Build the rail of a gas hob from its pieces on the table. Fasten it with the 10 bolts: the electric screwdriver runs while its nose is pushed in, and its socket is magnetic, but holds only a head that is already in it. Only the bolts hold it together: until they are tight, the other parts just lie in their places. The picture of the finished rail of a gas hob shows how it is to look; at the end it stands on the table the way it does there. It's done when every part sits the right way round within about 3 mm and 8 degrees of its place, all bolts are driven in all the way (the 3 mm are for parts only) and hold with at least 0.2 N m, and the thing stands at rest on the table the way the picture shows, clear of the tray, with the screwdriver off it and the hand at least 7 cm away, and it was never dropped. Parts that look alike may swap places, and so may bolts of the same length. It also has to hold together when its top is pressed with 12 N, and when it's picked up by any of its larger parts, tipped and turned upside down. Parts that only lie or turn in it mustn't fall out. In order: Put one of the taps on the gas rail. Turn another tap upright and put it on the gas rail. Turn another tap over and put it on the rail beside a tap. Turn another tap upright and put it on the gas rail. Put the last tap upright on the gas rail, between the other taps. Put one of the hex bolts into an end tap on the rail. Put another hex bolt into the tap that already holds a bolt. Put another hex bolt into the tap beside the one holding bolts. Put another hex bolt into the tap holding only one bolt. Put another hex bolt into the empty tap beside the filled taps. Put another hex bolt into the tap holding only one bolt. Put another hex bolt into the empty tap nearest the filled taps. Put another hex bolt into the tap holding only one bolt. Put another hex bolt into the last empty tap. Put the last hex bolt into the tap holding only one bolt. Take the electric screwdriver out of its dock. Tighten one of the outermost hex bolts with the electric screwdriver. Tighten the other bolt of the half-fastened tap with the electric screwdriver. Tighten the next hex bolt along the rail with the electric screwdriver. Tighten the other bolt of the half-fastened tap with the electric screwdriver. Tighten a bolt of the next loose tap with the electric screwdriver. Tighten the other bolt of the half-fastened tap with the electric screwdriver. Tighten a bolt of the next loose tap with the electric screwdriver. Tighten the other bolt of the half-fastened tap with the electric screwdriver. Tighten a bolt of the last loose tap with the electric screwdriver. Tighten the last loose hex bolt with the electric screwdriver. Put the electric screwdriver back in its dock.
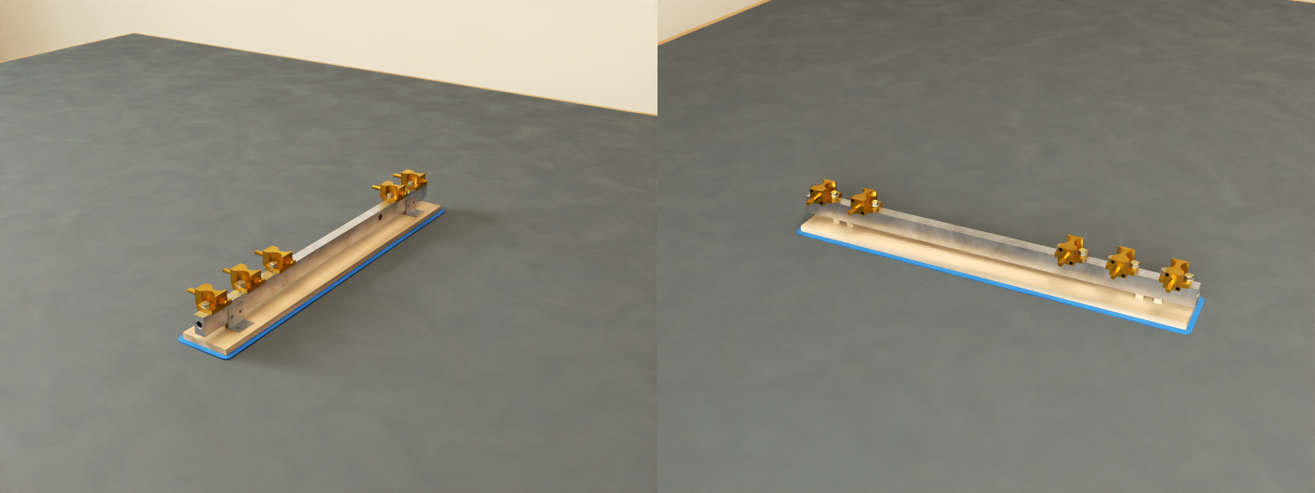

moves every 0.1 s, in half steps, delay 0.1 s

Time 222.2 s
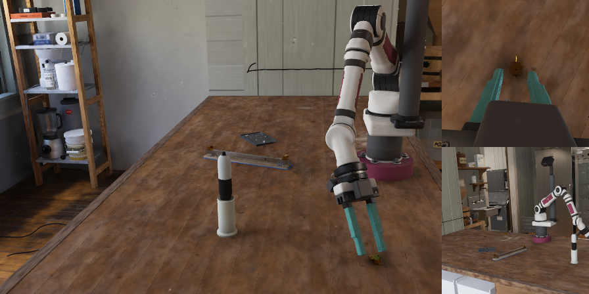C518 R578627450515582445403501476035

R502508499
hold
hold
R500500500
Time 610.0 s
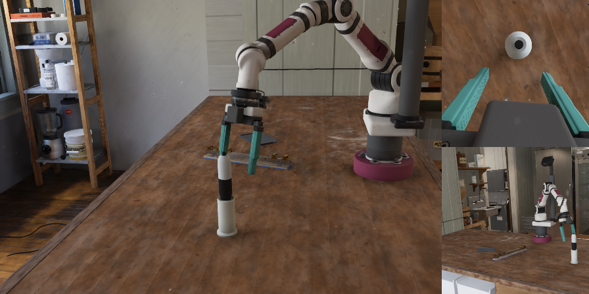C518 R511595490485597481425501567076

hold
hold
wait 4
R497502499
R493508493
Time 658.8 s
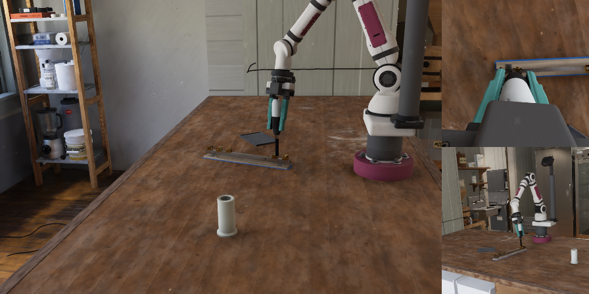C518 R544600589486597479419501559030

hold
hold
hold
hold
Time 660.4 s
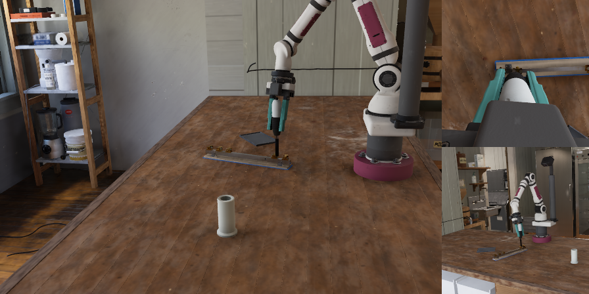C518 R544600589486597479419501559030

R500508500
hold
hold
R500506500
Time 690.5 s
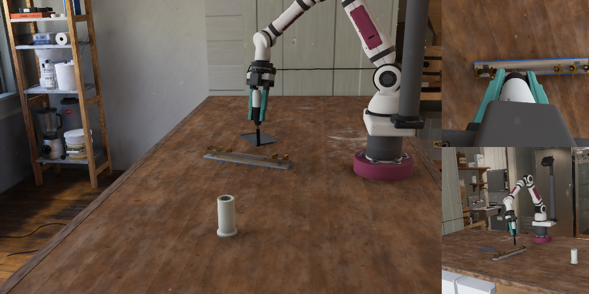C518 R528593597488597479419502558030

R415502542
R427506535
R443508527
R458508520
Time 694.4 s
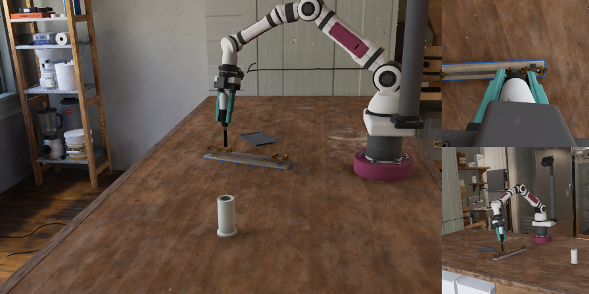C518 R503597610486597480419501559030

R503504501
hold
hold
hold
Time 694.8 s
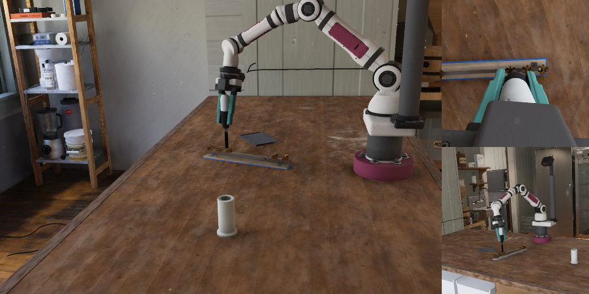C518 R504599611486597480419501559030

hold
hold
R497498499
hold
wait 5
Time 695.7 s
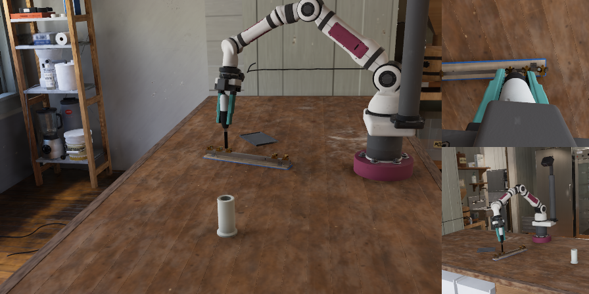C518 R504599610486597480419501559030

R503496501
hold
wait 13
R499500498
R499502498
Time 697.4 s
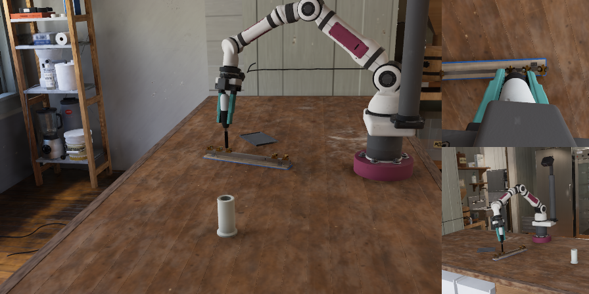C518 R504598611486597480419501559030

R500502500
R501502502
R500502500
R500502500
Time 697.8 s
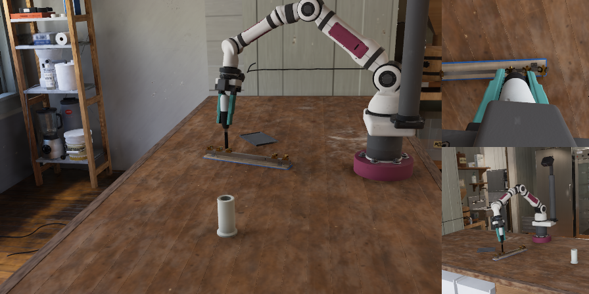C518 R504599610486597480419501558030

hold
hold
R500500500
hold
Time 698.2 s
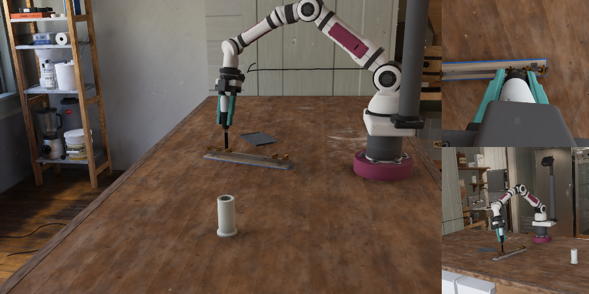C518 R504599610486597480419501559030

hold
hold
R500500500
hold
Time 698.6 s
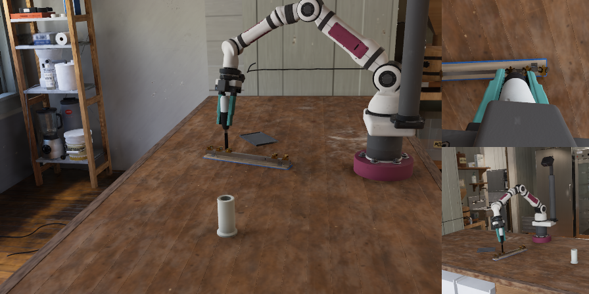C518 R504600610486597480419501559030

hold
hold
hold
R502502499
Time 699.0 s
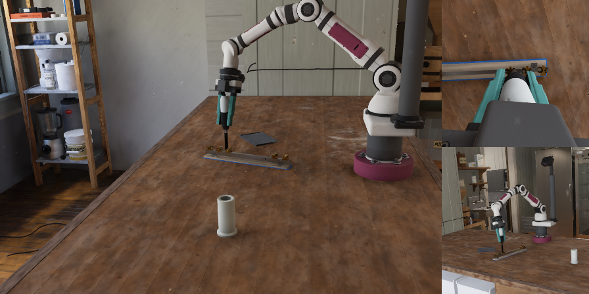C518 R504600610486597480419501559030

R502504499
R500508500
R500510500
hold
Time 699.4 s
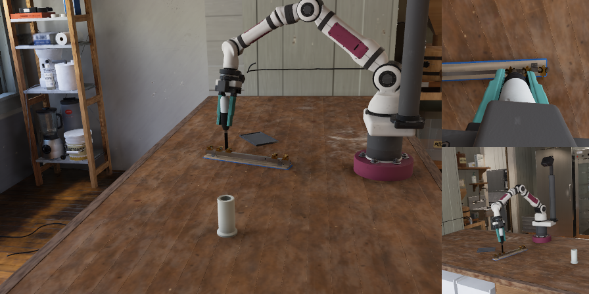C518 R504600610486597480419501559030

R502508499
hold
R502508499
R500510500
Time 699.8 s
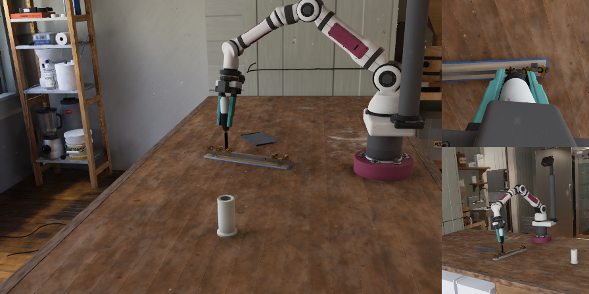C518 R504601610486597480419500559030

hold
hold
R502510499
hold
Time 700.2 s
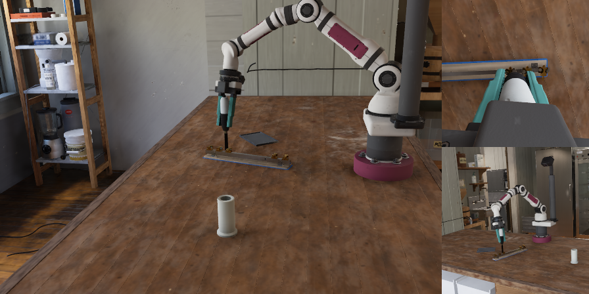C518 R504601610486597480419501559030

hold
hold
hold
R502510499
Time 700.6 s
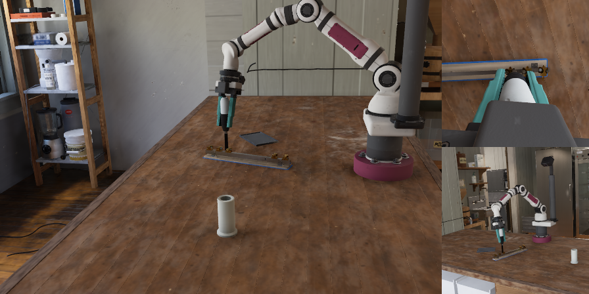C518 R504601610486597480419500559030

hold
hold
R500510500
hold
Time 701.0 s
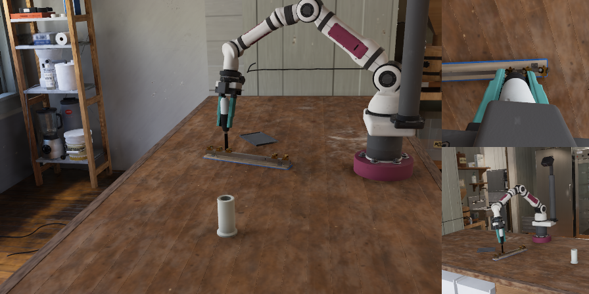C518 R504601610486597480419500559030

hold
R502510499
hold
hold
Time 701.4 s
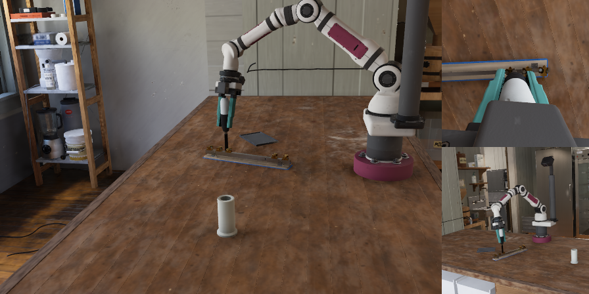C518 R504602610486597480419500559030

hold
R502510499
hold
hold
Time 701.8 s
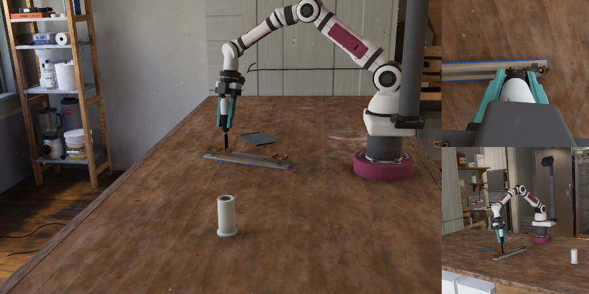C518 R504602610486597480419500559030

R500510500
hold
hold
R502510499
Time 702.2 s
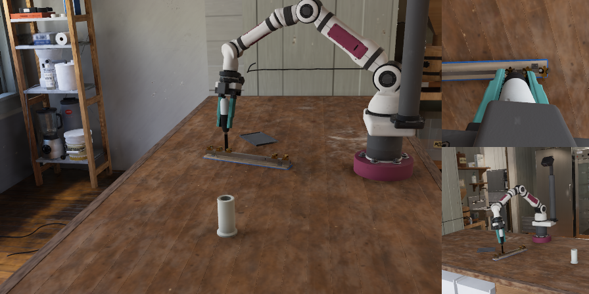C518 R504602610486597479419501558030

hold
R502512499
hold
hold
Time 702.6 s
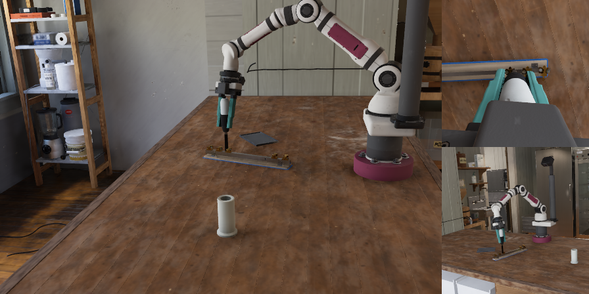C518 R504602610486597480419500559030

hold
hold
hold
hold
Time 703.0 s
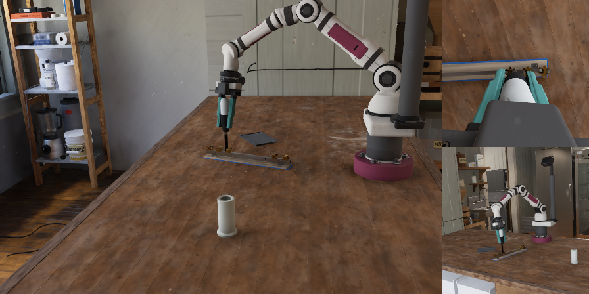C518 R504602610486597480419500559030

hold
R502508499
R502506499
R502504499500498500500
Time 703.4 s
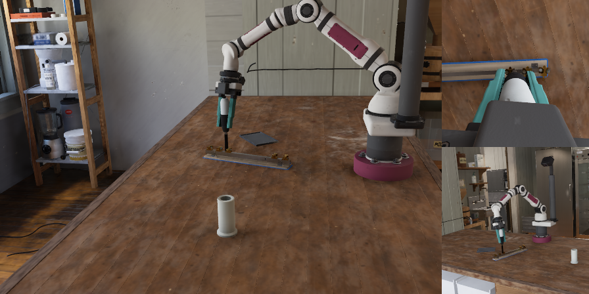C518 R504602610486597480419500559030

R502502499500494500500
R500502500500492500500
R501502502499494498500
R501502502500496500500
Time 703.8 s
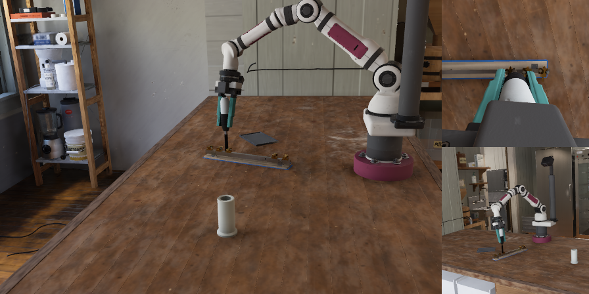C518 R504601610487597479417500555030

R503500501
R502498499
R500496500
R500494500
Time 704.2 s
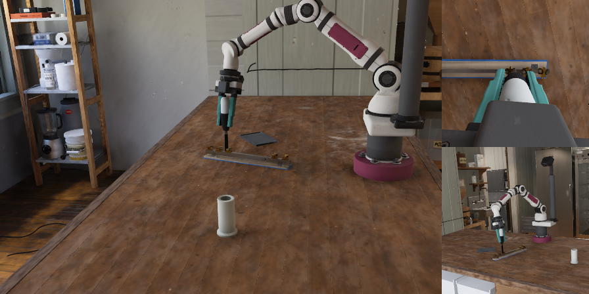C518 R504601610486597479416500554030

R500492500
R501492502500506500500
R501496502499510498500
R501498502499508498500
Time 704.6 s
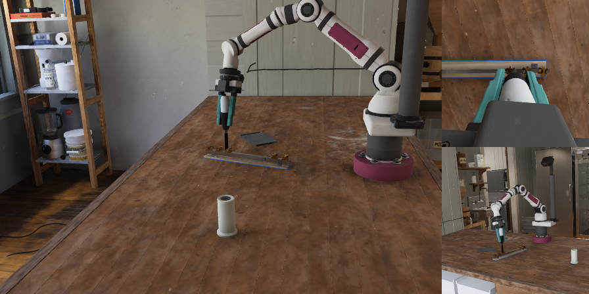C518 R504600610486597479418500557030

hold
hold
hold
hold
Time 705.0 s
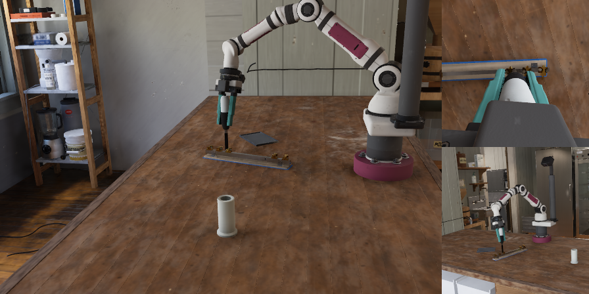C518 R504600610486597479419501558030

hold
hold
hold
hold
hold
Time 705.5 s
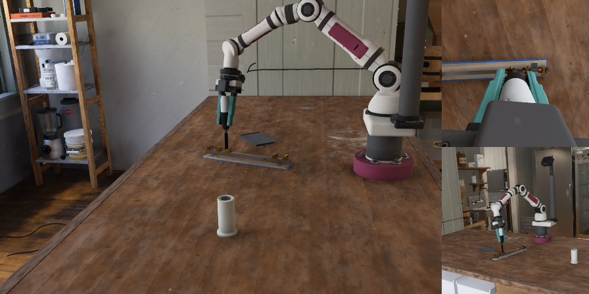C518 R504600610486597479419501558030

hold
hold
hold
hold
hold
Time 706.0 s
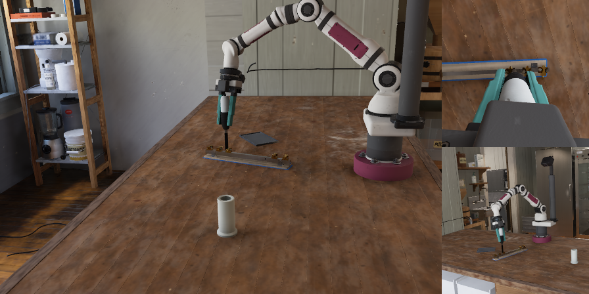C518 R504600610486597479419501558030

hold
hold
hold
hold
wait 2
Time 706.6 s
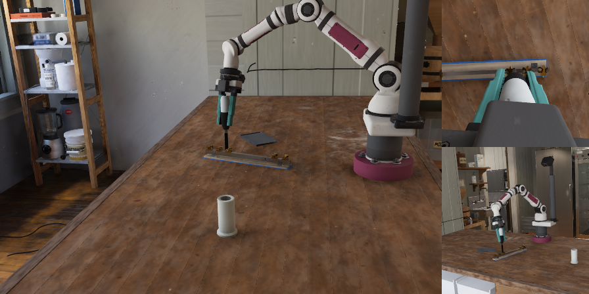C518 R504600610486597479419501558030

hold
hold
R500498500
R501492502
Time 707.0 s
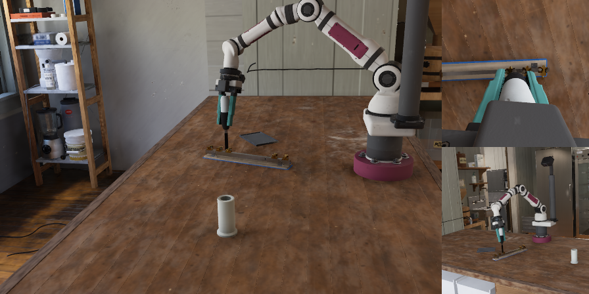C518 R504600610486597479419501558030

R501486502
R503486501500500500500
R503490498
R508494495
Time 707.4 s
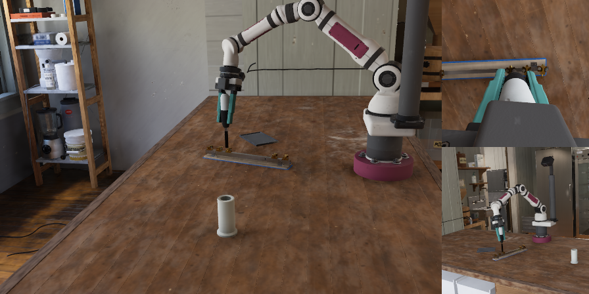C518 R504598611486597479419501558030

R514496491
R517498489
R515502490
R508504495
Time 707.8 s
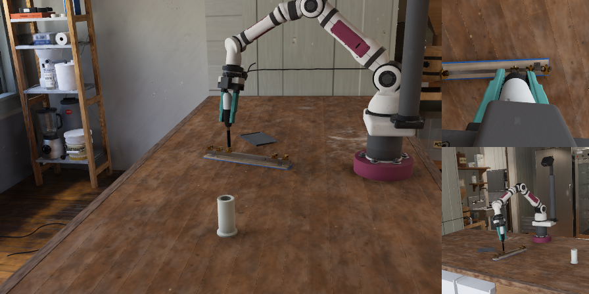C518 R507597609486597479419501558030

R502504499
hold
hold
hold
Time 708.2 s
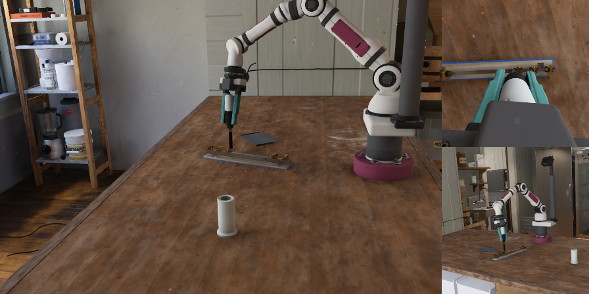C518 R508598608486597479419501558030

hold
hold
R498498501
hold
R498498501
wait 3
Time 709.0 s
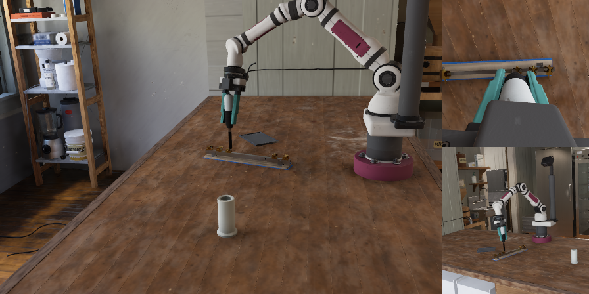C518 R507598609486597479419501558030

hold
hold
R500500500
R500502500
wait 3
R501500502
hold
R500500500
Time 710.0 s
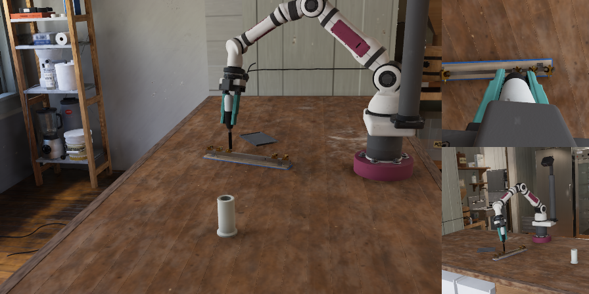C518 R507599609486597479419501558030

R500500500
R500502500
hold
hold
hold
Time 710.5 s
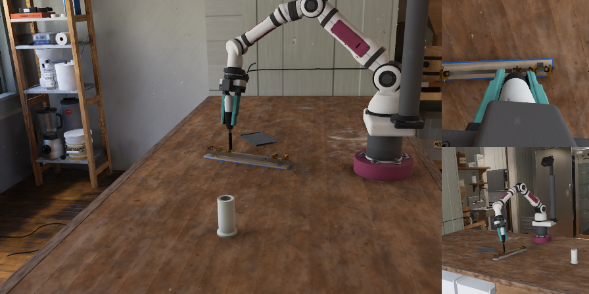C518 R507599609486597479419501558030

hold
hold
hold
hold
R500502500
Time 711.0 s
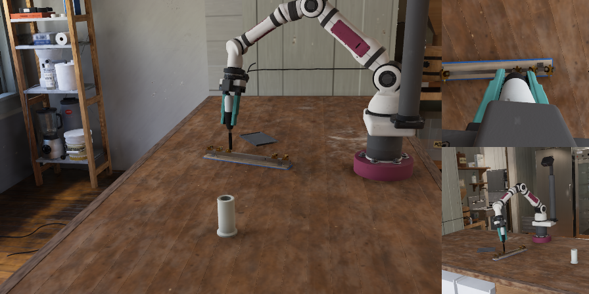C518 R507599609486597479419501558030

R500506500
R500508500
R500508500
R500508500
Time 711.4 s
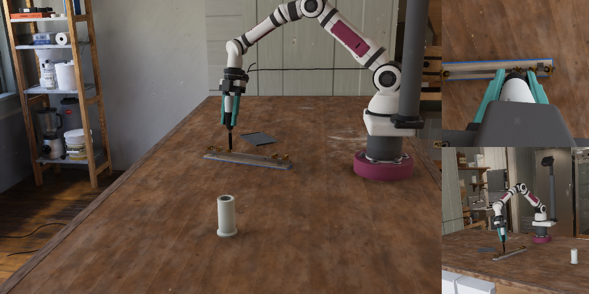C518 R507600609486597479419501558030

hold
R500508500
hold
R500508500
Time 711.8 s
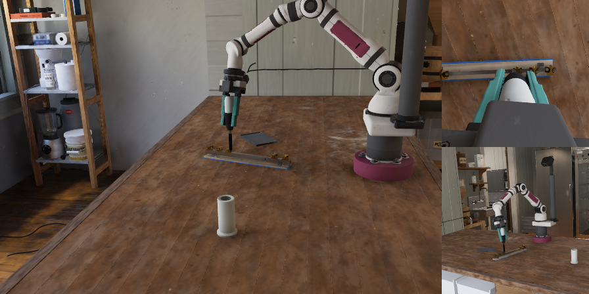C518 R507600609486597479419501558030

hold
R500508500
R500508500
R500508500
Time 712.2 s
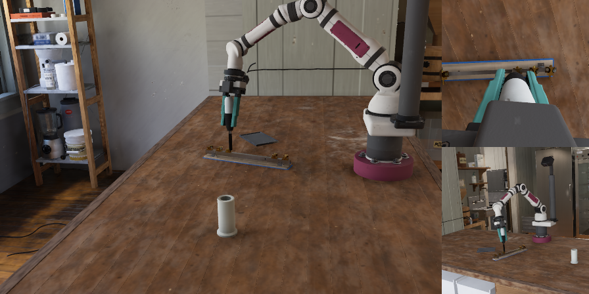C518 R507601609486597479419501558030

R500510500
hold
hold
R500508500
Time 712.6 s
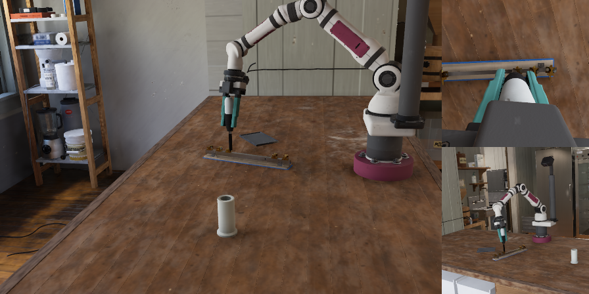C518 R507601609486597479419501558030

hold
R500510500
hold
hold
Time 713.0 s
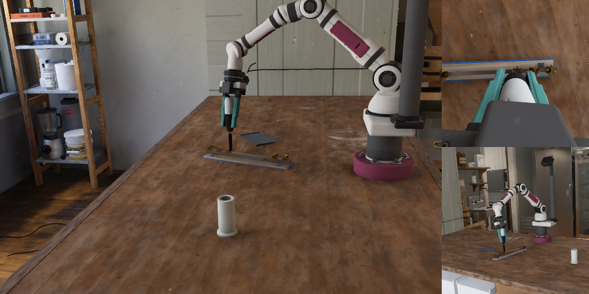C518 R507601609486597479419501558030

hold
R500510500
hold
hold
